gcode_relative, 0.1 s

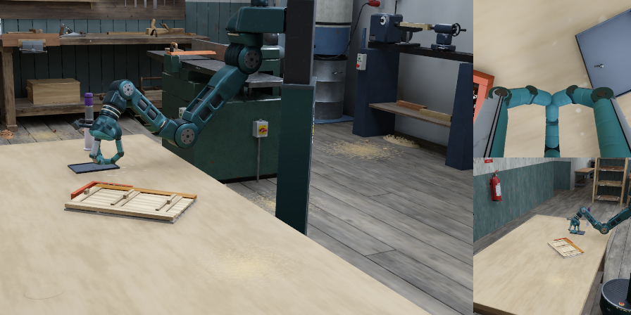R 467 351 44, 13 -4 -99, -25 -97 1, 1, tips 0 -10 135, 8 4 134, -7 4 136. Base. Camera -239 2198 593, 14 -96 -26, -99 -16 3

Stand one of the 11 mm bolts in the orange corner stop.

G91 G1 X-12.4 Y12.0 Z0.6 A-0.4 B-1.0 C4.0 S0.5
